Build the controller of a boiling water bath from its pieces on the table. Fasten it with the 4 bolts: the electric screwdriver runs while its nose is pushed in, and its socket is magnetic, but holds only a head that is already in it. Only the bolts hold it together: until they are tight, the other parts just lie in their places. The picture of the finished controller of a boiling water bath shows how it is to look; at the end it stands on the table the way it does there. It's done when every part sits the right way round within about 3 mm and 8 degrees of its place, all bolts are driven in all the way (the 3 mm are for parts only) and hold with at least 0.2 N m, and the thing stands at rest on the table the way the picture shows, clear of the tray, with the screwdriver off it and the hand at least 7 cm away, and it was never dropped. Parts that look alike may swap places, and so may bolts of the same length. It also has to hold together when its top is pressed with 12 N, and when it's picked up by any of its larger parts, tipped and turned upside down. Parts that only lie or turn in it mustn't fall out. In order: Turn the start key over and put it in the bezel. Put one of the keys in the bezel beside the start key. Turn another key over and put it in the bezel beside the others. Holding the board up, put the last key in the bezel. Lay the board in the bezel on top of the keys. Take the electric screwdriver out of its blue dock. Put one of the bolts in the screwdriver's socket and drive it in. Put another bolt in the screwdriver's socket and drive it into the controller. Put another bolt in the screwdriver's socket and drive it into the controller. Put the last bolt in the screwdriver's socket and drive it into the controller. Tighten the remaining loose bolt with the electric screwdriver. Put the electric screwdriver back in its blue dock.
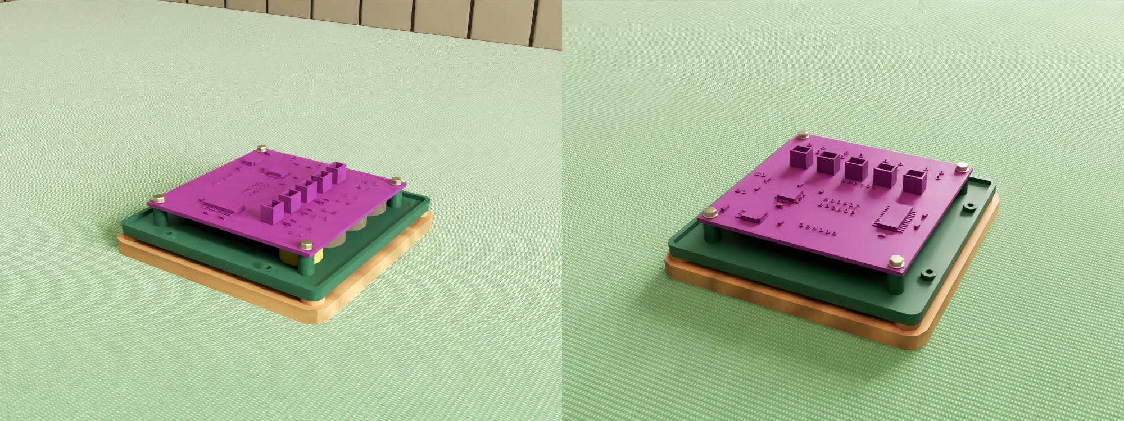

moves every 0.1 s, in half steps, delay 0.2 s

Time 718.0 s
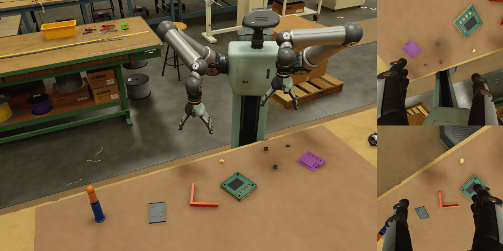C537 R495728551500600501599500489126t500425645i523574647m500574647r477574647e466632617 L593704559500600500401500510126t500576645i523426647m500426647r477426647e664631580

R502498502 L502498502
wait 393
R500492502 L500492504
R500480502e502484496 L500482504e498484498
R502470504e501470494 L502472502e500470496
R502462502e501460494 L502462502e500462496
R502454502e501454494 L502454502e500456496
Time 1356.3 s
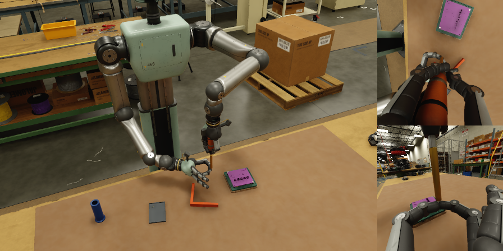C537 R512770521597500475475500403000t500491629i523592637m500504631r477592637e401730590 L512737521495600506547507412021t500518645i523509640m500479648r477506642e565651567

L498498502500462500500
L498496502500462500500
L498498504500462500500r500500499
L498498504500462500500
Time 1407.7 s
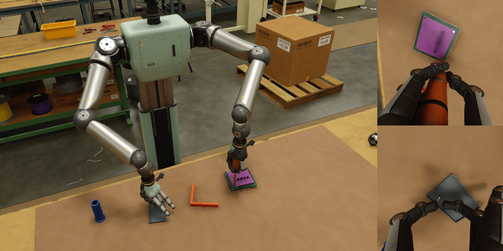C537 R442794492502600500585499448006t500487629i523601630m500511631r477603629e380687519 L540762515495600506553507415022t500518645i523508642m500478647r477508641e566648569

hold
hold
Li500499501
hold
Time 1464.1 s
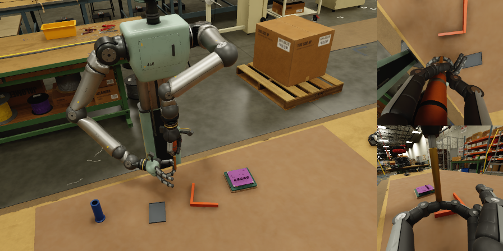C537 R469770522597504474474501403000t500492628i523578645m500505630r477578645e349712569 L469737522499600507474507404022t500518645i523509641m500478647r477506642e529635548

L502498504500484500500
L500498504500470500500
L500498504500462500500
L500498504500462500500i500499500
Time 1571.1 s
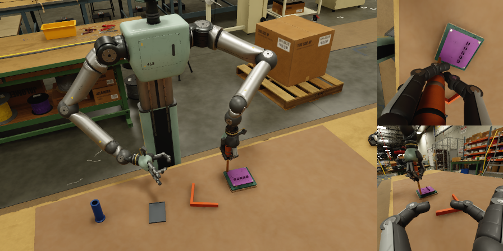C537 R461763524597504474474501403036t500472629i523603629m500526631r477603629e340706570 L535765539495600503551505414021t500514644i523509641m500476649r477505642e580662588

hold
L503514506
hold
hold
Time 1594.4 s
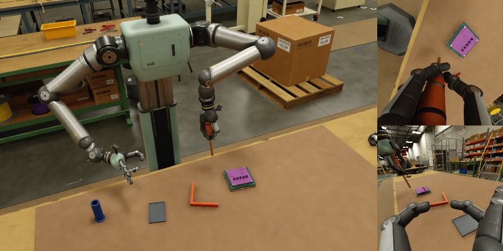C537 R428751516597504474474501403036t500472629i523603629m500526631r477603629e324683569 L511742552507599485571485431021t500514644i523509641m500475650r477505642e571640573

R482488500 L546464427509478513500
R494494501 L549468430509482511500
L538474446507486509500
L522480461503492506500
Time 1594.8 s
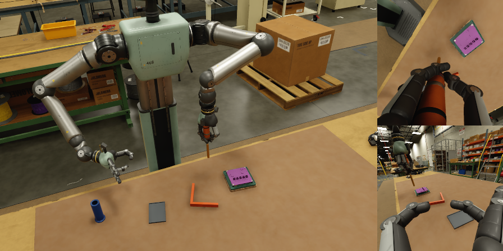C537 R419747514597504474474501403036t500472629i523603629m500526631r477603629e321676569 L511737539500600495584498445021t500514644i523509641m500475650r477505642e571636573

L512486479500496502500
hold
hold
R502498504
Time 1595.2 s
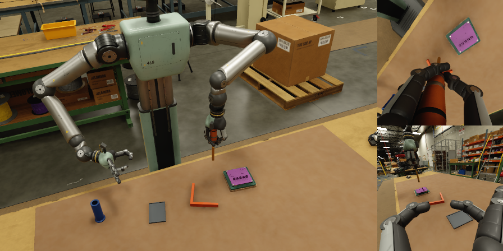C537 R418747513597504474474501403036t500472629i523603629m500526631r477603629e321676569 L517733530495600499587504452021t500514644i523509641m500475650r477505642e572634575

hold
hold
B500499498
B502493489
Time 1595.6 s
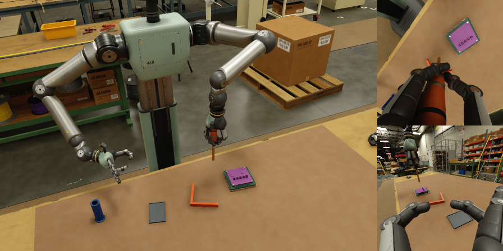C537 R419747513597504474474501403036t500472629i523603629m500526631r477603629e321676569 L517733530495600499588504452021t500514644i523509641m500475650r477505642e572634575

B504484474
B505475460
B507467448
B508461439
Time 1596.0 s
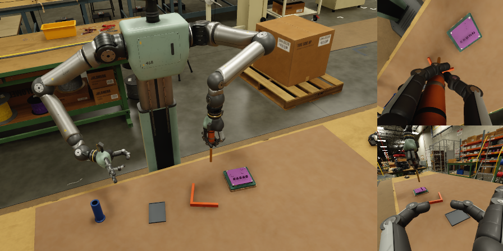C537 R413746513595504471471500404036t500472629i523603629m500526631r477603629e316677572 L512733526495600499586504449021t500514644i523509641m500475650r477505642e568634568

L494496501 B508457431
B508455428
B508456430
B508458432
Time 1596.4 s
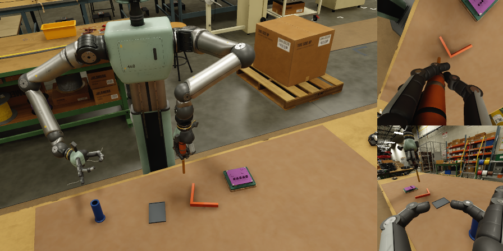C537 R377747512589504454454501411036t500472629i523603629m500526631r477603629e293676588 L476733507495600500575504434021t500514644i523509641m500475650r477505642e540634539

B507462439
B506470451
B505477463
B503487478
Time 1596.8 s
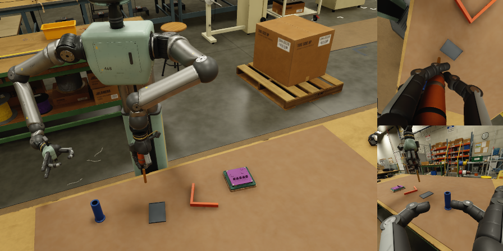C537 R338747520578504437437501422036t500472629i523603629m500526631r477603629e272676611 L434733495496600501560503420021t500514644i523509641m500475650r477505642e504634513

hold
hold
hold
hold
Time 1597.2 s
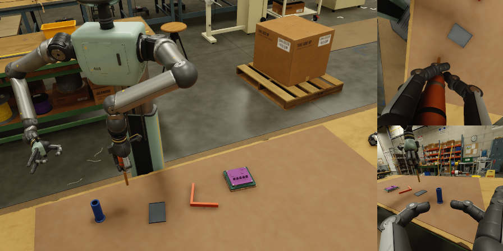C537 R324747525573503431431501427036t500472629i523603629m500526631r477603629e265676621 L418733493496600501554503416021t500514644i523509641m500475650r477505642e490634506

hold
hold
hold
Lr500503498
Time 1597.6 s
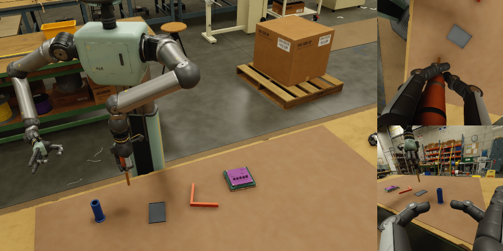C537 R325747525573504431431501427036t500472629i523603629m500526631r477603629e265676621 L419733492495600501554504416021t500514644i523509641m500475650r477505642e489634506

hold
hold
Lr500502499
hold
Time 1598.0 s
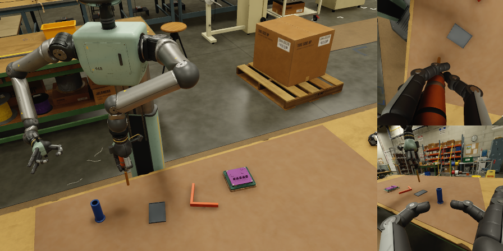C537 R325747525573504431431501427036t500472629i523603629m500526631r477603629e265676621 L419733492495600501554504416021t500514644i523509641m500475650r477505642e489634506

hold
hold
hold
hold
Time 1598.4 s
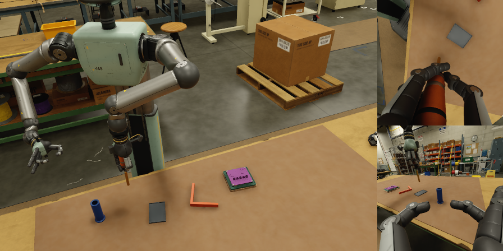C537 R325747525573504431431501427036t500472629i523603629m500526631r477603629e265676621 L419733492495600501554504416021t500514644i523509641m500475650r477505642e489634506

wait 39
Lm500528490
hold
L496498500500502500500
L481498494500508500500
L464498484500516500500
L443498476500522500500
L428498469500528500500
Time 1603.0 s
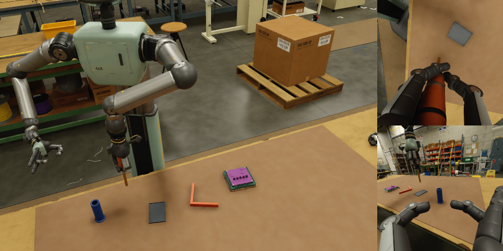C537 R325747525573504431431501427036t500472629i523603629m500526631r477603629e265676621 L417733492495600501552504414021t500514644i523509641m500475650r477505642e487634505

L422496464498532500500t500483492
L418496463498534500500
L414498463498534500500
L420502466498532500500
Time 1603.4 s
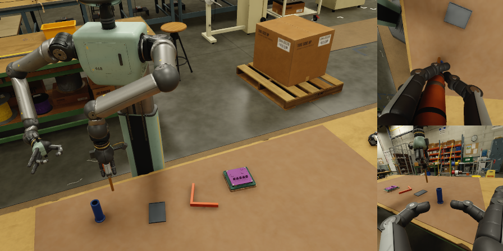C537 R325747525573504431431501427036t500472629i523603629m500526631r477603629e265676621 L400733484496600502530503405021t500514644i523509641m500475650r477505642e471634501

L431504471498530502500e410500506
L449510477498522502500
L477516488498512500500
L494518501
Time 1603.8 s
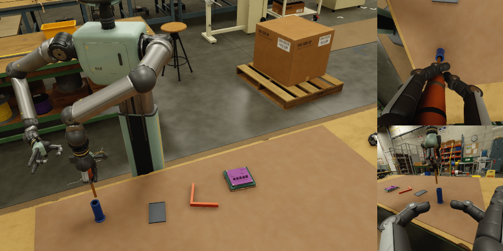C537 R325747525573504431431501427036t500472629i523603629m500526631r477603629e265676621 L384734477497600503510503401021t500514644i523509641m500476650r477505642e451634501

hold
hold
hold
hold
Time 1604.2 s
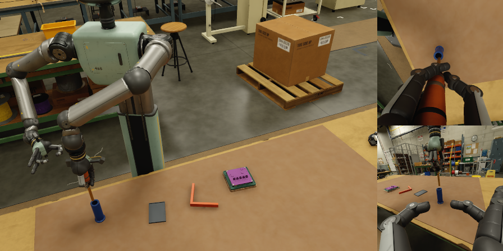C537 R325747525573504431431501427036t500472629i523603629m500526631r477603629e265676621 L381738475497600503504503400021t500514644i523509641m500476650r477505642e445636502

hold
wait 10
L502498502
L503508506
L505520512
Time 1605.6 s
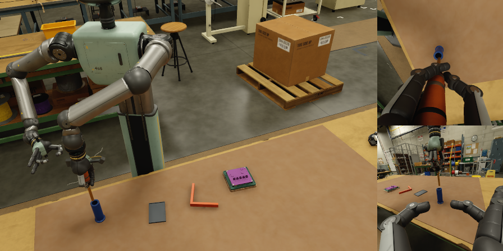C537 R325747525573504431431501427036t500472629i523603629m500526631r477603629e265676621 L381737475497600502504502400021t500514644i523509641m500476650r477505642e445636502

L505526510
L505526506
L502524504
L502526504
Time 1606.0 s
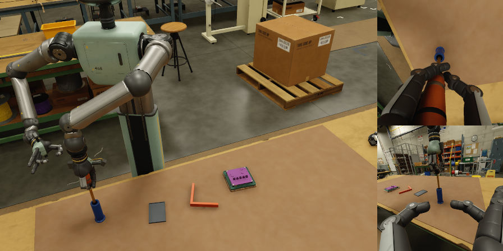C537 R325747525573504431431501427036t500472629i523603629m500526631r477603629e265676621 L381742476497600502504502400021t500514644i523509641m500476650r477505642e446638502

L504532504
L506538503
L504544502
L502550502
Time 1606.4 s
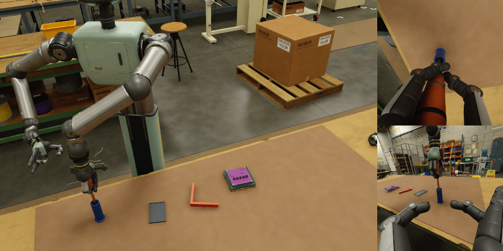C537 R325747525573504431431501427036t500472629i523603629m500526631r477603629e265676621 L381750477497600502504502400021t500514644i523509641m500476650r477505642e444643502

L500552502
L502548504r500501500
L502538504
L502524502m500528489r500502499
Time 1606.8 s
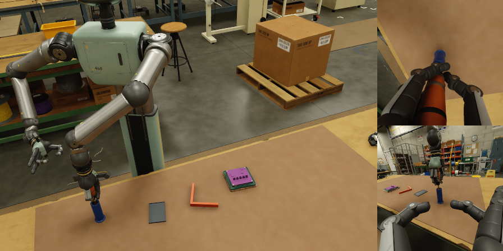C537 R325747525573504431431501427036t500472629i523603629m500526631r477603629e265676621 L382761477497600503504503400021t500514644i523509641m500475650r477505642e442650503

L504510502
hold
hold
hold
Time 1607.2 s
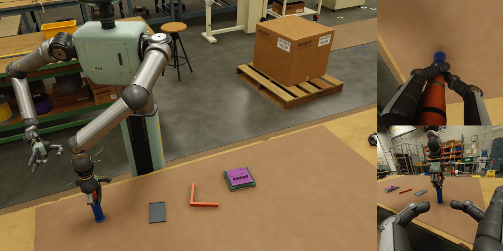C537 R325747525573504431431501427036t500472629i523603629m500526631r477603629e265676621 L382766477497600502504502400021t500514644i523509641m500476650r477505643e441655504

hold
L500498502
L500500502
L502502502
L502502502
L502502502
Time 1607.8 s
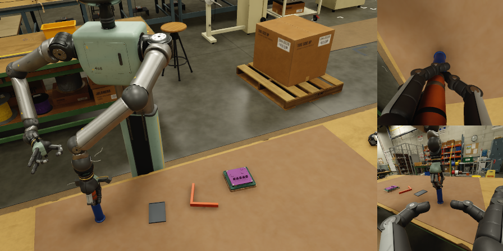C537 R325747525573504431431501427036t500472629i523603629m500526631r477603629e265676621 L381767477497600502504502400020t500514644i523509641m500476650r477505642e440655504

L502502502
hold
L502496502
hold
hold
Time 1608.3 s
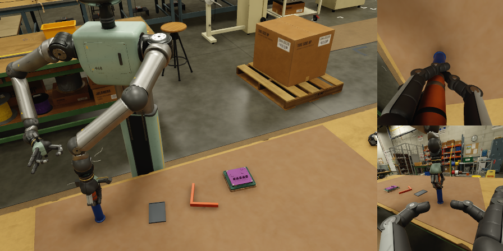C537 R325747525573504431431501427036t500472629i523603629m500526631r477603629e266676621 L381768477497600502504503400020t500514644i523509641m500476650r477505642e440656504

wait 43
Lt500485493i500499500m500527490
Lt500491497i500496502m500523492r500498501
L504494502t500496499i500494503m500521493r500496502
Lt500498499i500494503m500519494r500495502
Lt500498499i500495503m500517495r500494502
Lt500499499i500496502m500515495
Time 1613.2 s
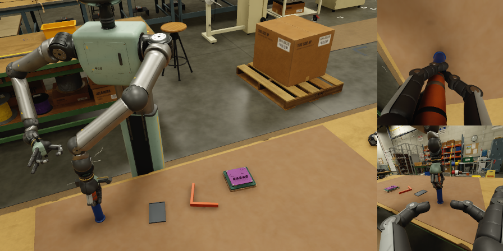C537 R325747525573504431431501427036t500472629i523603629m500526631r477603629e265676621 L382767477497600502504502400022t500515644i523505643m500476650r477505643e440655504

Lt500499500m500514496r500494503
Lt500499500i500498501m500513496r500494503
Lt500500499i500498501
Lt500500499m500512497
Lr500495502
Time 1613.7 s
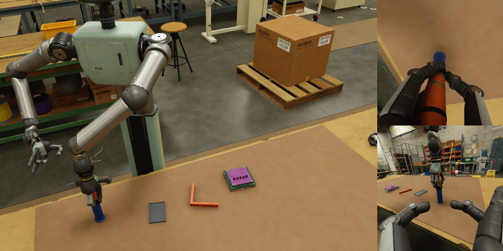C537 R325747525573504431431501427036t500472629i523603629m500526631r477603629e265676621 L382767477497600502504502400023t500517645i523501645m500476650r477503644e440655504

Lt500499500m500511497
Lt500499500m500510497
L502496502i500499500
Lt500499500r500497501
L502498502m500505499r500498501
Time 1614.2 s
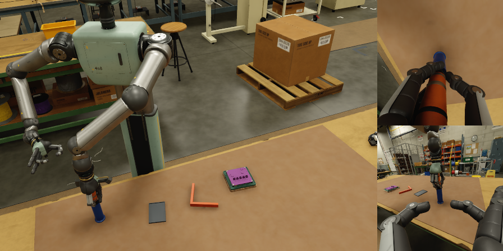C537 R325747525573504431431501427036t500472629i523603629m500526631r477603629e265676621 L382767477497600502504502400023t500518645i523499646m500477650r477500645e440655504

Lt500499500i500501500m500501500r500501500
Lt500501500i500501500m500499500r500499500
Li500499500
Lt500502500i500498500m500499500r500498500
hold
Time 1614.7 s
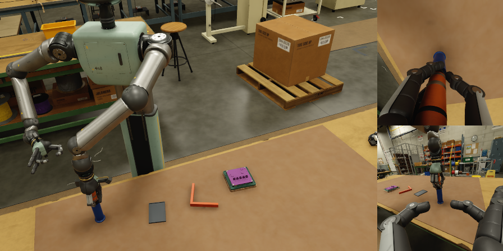C537 R325747525573504431431501427036t500472629i523603629m500526631r477603629e265676621 L382767477497600502504502400025t500519645i523499646m500476650r477500645e440655504

Lt500505500i500495500m500496499r500495500
Lt500508500i500488500m500496497r500485500
Lt500511500i500482501m500496497r500476500
Lt500512500i500478501m500495498r500477499
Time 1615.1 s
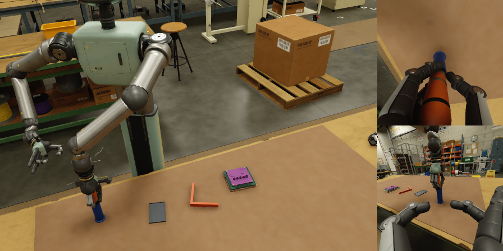C537 R325747525573504431431501427036t500472629i523603629m500526631r477603629e265676621 L381767477497600502504502400031t500522645i523496646m500473649r477495645e440655504

Lt500513500i500480500m500493499r500473498
Lt500512500i500484500m500492500r500485501
Lt500508500m500496500r500494502
Lt500503500m500499500r500501502
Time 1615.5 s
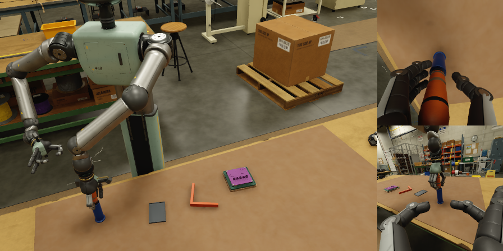C537 R325747525573504431431501427036t500472629i523603629m500526631r477603629e265676621 L382767477497600502504502400051t500535645i523472647m500467647r477466645e440655504

Lm500501500
Lt500498500
Lt500497500
Lt500497500
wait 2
Lt500499500
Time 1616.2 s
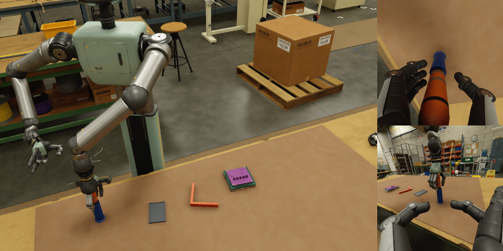C537 R325747525573504431431501427036t500472629i523603629m500526631r477603629e266676621 L382767477497600502504502400056t500538645i523465647m500464647r477465647e440655504

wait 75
Li500499500
L502488502t500503500i500496500m500497500r500496500
L502472502t500504500i500495500m500496500r500495500
L502452502t500504500
L502438502
L502430500
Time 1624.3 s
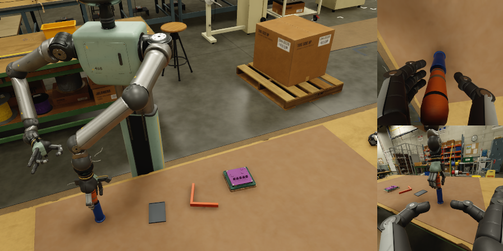C537 R325747525573504431431501427036t500472629i523603629m500526631r477603629e265676621 L382765477497600502504502400058t500539645i523463647m500463647r477462647e441654503

L504428500i500499500
L504432502
L506434499
L506444501
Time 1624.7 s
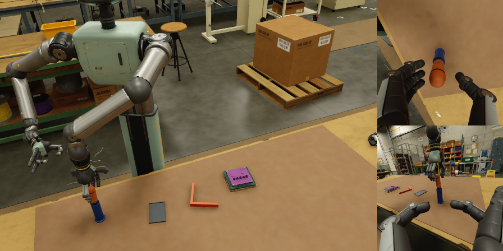C537 R325747525573504431431501427036t500472629i523603629m500526631r477603629e266676621 L381750477497600502504502400062t500541645i523461647m500461647r477460647e445645502

L504460502
L504476502
hold
hold
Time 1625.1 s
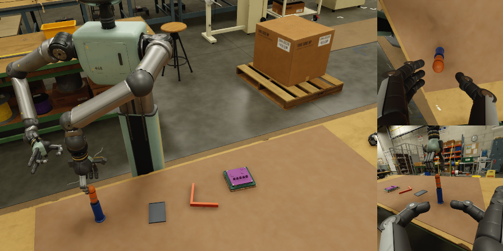C537 R325747525573504431431501427036t500472629i523603629m500526631r477603629e266676621 L382739476497600502504502400062t500541645i523460647m500461647r477460647e447638501

hold
hold
hold
hold
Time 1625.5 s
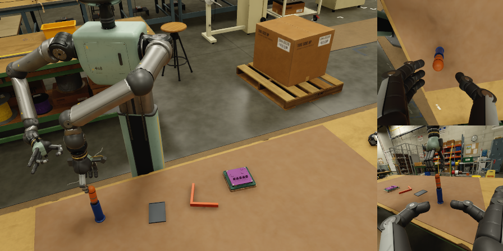C537 R325747525573504431431501427036t500472629i523603629m500526631r477603629e266676621 L382738476497600502504502400062t500541645i523460647m500461647r477460647e448637501

hold
hold
hold
hold
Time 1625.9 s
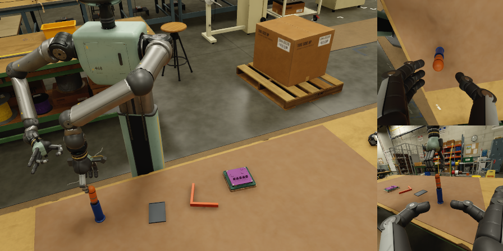C537 R325747525573504431431501427036t500472629i523603629m500526631r477603629e266676621 L382738476497600502504502400062t500541645i523460647m500461647r477460647e447637501

hold
hold
hold
hold
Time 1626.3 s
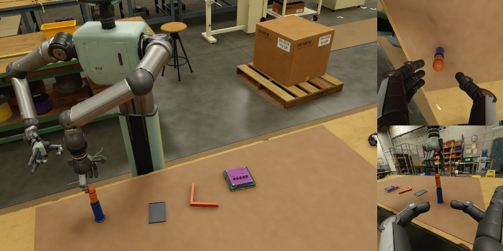C537 R325747525573504431431501427036t500472629i523603629m500526631r477603629e266676621 L382738476497600502504502400062t500541645i523460647m500461647r477460647e447637501

done
